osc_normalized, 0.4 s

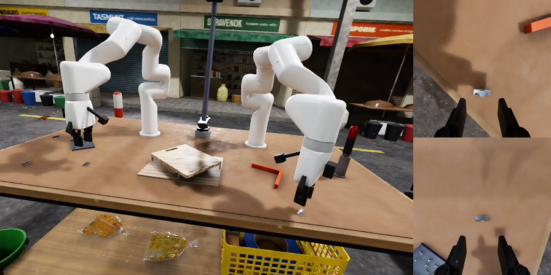R 518 -410 115, 0 0 -100, 100 3 0, 46. L 645 395 69, -1 0 -100, -80 60 0, 46. Camera 1171 141 391, -94 -9 -32, -12 99 7

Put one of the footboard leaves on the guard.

[0.000, 0.000, 0.000, 0.000, 0.000, 0.000, -0.03, 0.000, 0.001, -0.133, 0.000, 0.004, -0.019, -0.03]
